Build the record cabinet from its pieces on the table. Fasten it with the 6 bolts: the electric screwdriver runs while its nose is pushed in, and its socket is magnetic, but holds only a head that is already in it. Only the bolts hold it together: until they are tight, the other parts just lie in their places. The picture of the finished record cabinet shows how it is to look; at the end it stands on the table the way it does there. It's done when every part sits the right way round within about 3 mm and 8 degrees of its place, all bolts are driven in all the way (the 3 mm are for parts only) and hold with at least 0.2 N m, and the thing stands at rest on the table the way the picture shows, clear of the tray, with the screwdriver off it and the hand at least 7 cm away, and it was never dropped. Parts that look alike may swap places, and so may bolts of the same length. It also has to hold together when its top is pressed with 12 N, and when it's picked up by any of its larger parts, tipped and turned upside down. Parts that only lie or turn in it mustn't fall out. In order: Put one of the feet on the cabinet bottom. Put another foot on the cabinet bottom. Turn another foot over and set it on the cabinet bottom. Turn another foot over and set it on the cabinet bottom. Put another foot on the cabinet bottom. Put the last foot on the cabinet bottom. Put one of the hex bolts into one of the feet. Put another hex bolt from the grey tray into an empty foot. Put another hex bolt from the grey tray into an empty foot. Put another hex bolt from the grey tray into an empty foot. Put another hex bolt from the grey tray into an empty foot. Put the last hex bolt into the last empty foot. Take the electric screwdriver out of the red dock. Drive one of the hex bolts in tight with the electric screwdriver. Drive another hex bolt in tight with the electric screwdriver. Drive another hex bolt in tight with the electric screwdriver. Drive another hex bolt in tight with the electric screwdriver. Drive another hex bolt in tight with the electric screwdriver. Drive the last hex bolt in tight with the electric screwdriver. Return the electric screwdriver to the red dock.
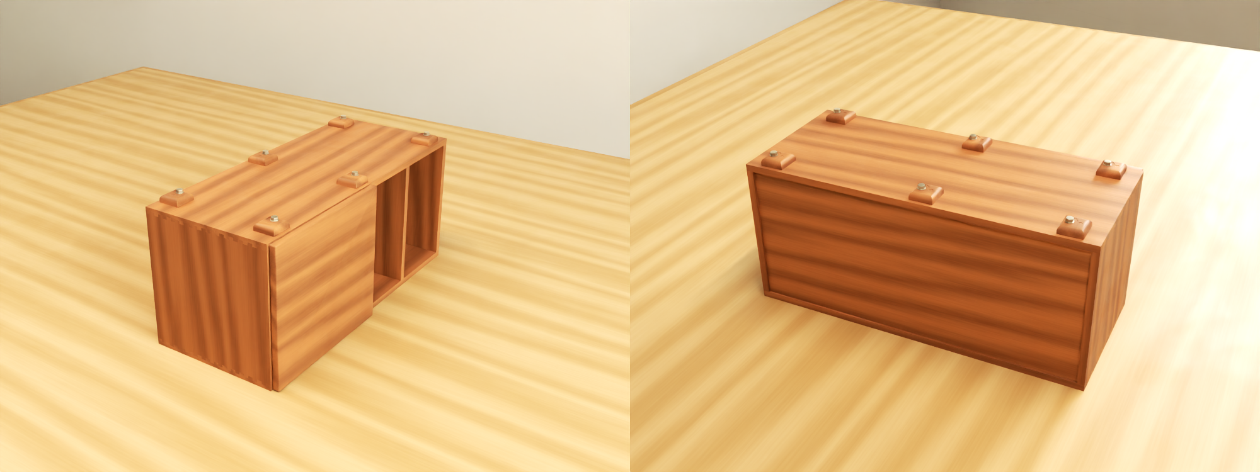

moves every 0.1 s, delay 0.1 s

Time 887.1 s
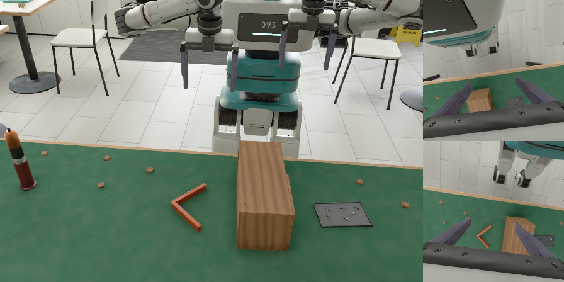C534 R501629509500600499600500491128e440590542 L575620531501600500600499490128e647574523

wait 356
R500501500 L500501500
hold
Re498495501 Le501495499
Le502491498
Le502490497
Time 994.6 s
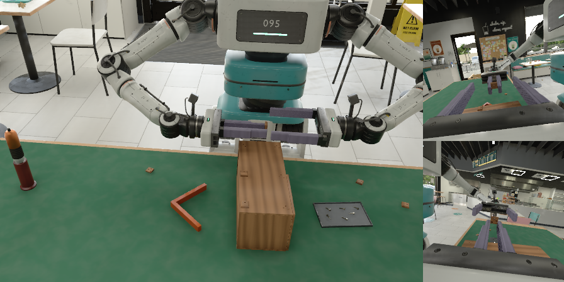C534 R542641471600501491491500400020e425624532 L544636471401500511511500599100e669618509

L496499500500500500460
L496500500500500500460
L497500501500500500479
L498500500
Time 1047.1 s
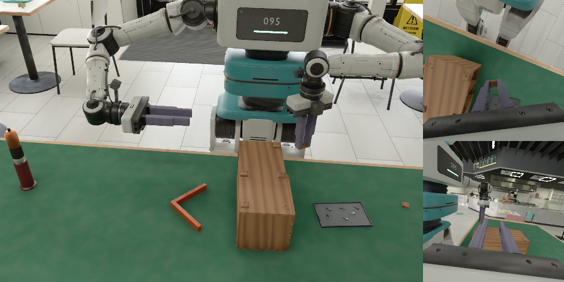C534 R490633476600501491491500400034e414610553 L571665488502600500589498545020e644594480

L451488500500475501500e450494484
L450490500500476501500
L450492500499476501500
L452494501499476501500
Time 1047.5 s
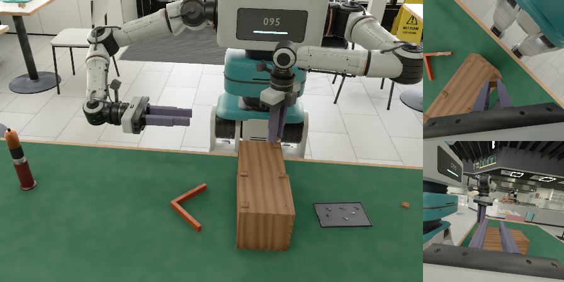C534 R490633476600501491491500400034e414610553 L549659488502600501567498574020e622592472

L458499501499475501500
L468505500500475501500
L479509500500477501500
L489511500499478501500
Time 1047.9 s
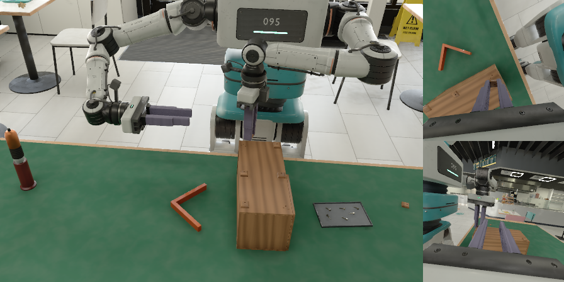C534 R489633476600501491491500400034e414610553 L531658489502600501535498594020e603592472

L496511500499482501500
L499509500500487500500
L500506500500493500500
L500503501500497500500
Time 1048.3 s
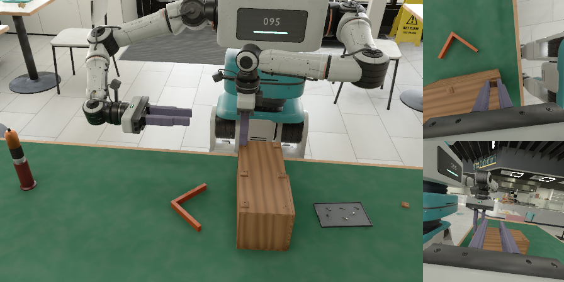C534 R490633476600501491491500400034e414610553 L528663489501600501508499600020e600595472

hold
hold
hold
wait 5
L500503500
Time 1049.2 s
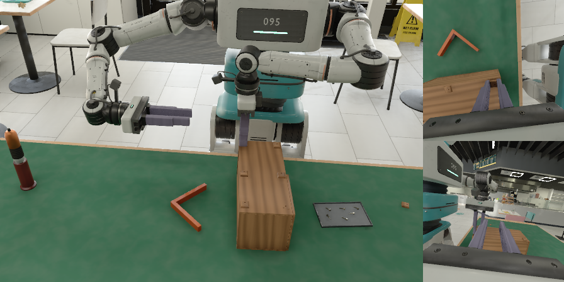C534 R490633476600501491491500400034e414610553 L528664489501600501505499600020e600595472

L501505500
L500504500
L500502500
hold
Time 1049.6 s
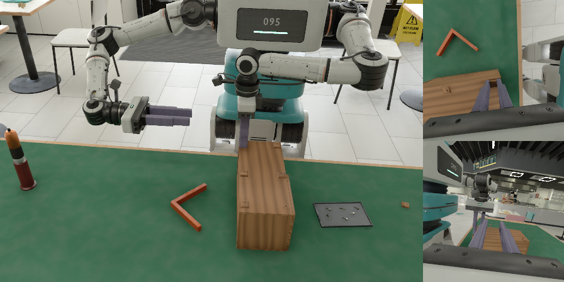C534 R490633476600501491491500400034e414610553 L528665489501600501505499600020e601596472

L501501499
L501501500
hold
hold
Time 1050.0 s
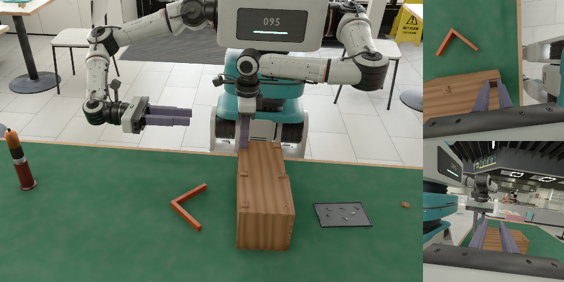C534 R490633476600501491491500400034e414610553 L529666489500600501505499600020e601596472

L499500501
L499500500
L499500499
hold
L500501499
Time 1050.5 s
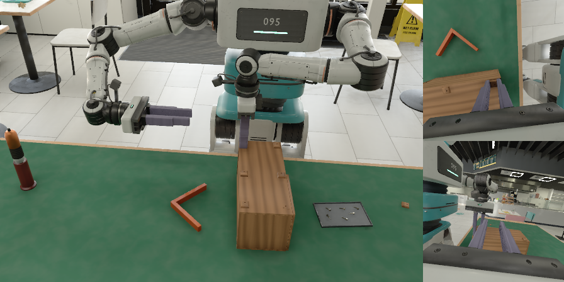C534 R490633476600501491491500400034e414610553 L529666489501600501505499600020e600596472

L501501499
L502501500
hold
L501501501
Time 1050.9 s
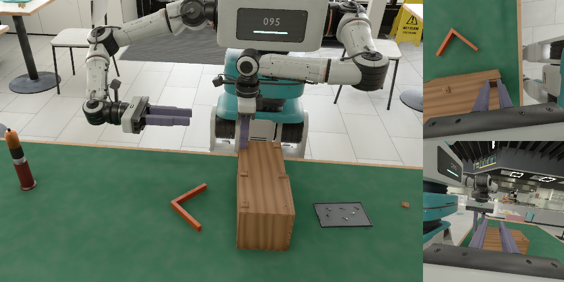C534 R489633476600501491491500400034e414610553 L529666489500600501505499600020e601597472

hold
L500501500
L500502500
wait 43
L500501500500500500515
L500500500500500500510
hold
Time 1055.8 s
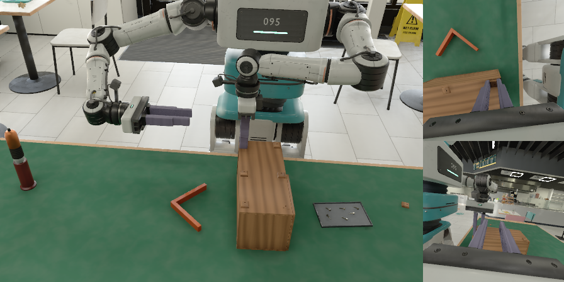C534 R490633476600501491491500400034e414610553 L529666489500600501505499600020e601597472

hold
hold
L500497500
L500492500
